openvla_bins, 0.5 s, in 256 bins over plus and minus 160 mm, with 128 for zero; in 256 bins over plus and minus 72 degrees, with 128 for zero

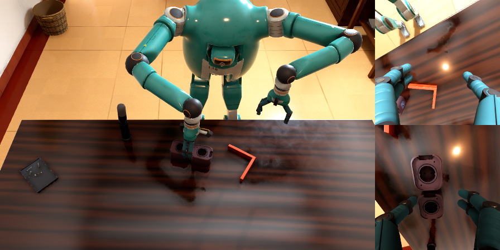R 14 91 1310, -1 64 77, -27 74 -62, 80, tips 0 -49 146, 12 48 146, -12 48 147. L 368 -41 1361, -1 64 77, 87 38 -31, 101, tips 0 60 146, 12 -59 147, -12 -59 147. Base. Camera 1935, 1 -64 -77

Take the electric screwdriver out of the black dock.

128 128 128 128 128 128 163 128 128 128 128 128 128 128 128 128 128 128 128 128 128 128 205 128 128 128 128 128 128 128 128 128 138 76 128
